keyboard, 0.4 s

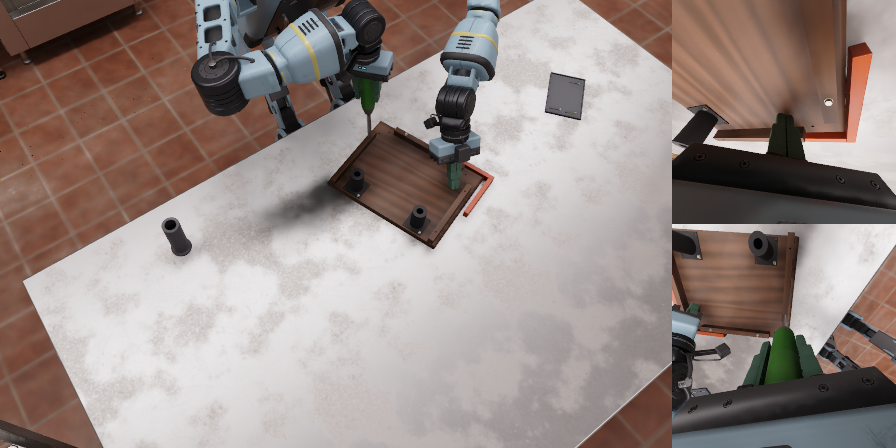R 81 1012 901, 10 99 -3, -95 10 31, 33. L 297 1169 760, 9 88 -47, 93 9 36, 0. Base. Camera 1961, 1 88 48, 100 -1 0

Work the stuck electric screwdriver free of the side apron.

R> a4 w1 k1 l2 x10 L> z5
